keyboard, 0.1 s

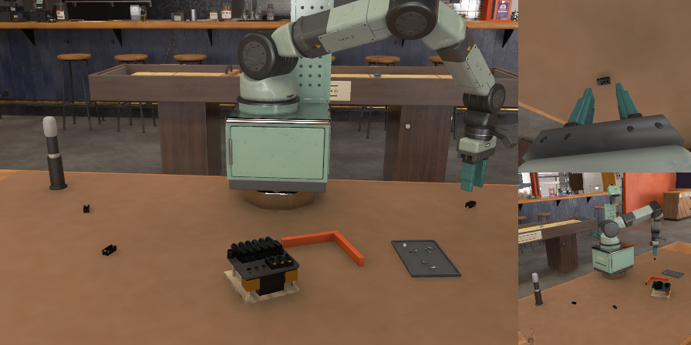R 542 441 1211, 0 100 0, -78 0 -63, 40. Camera 502, 0 32 95, 100 0 0

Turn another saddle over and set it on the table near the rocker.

> d2 f8 s2
